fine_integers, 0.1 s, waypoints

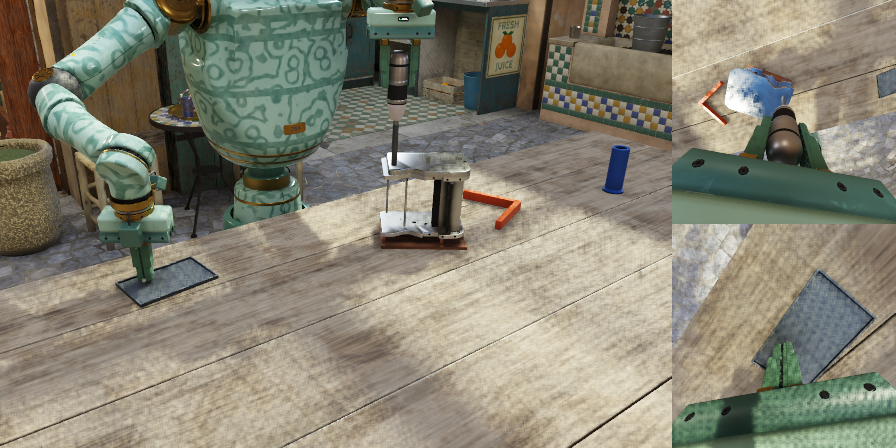R 427 -469 21, -7 5 -100, 56 83 0, 2. L 535 -11 318, 0 -1 -100, -49 -87 0, 35. Base. Camera 1397 -736 553, -75 51 -42, 57 82 0
42727,-46900,2134,-8893,-29256,-358,162,53541,-1113,31817,30338,-7921,102,3499,0,0,0

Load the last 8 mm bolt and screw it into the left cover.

43066,-44709,5294,-7004,-29892,-954,0,53610,-1073,31433,30323,-7995,94,43,-1,21,0
